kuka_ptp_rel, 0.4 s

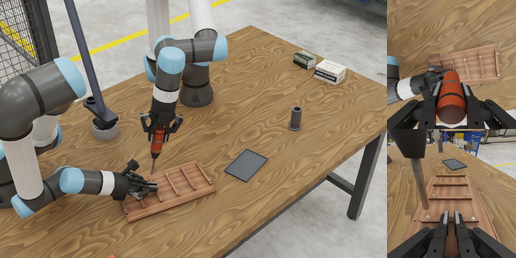R joints 3 38 151 219 34 125, 395 -69 43, 24 84 -49, 96 -28 0, 10. L joints 33 4 107 112 78 3, 379 -7 218, -9 -19 -98, 49 85 -21, 37. Camera 1312 -627 1140, -60 49 -63, 65 76 -2

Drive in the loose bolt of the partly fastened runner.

R: GRIP(10.6)
L: GRIP(0.0)
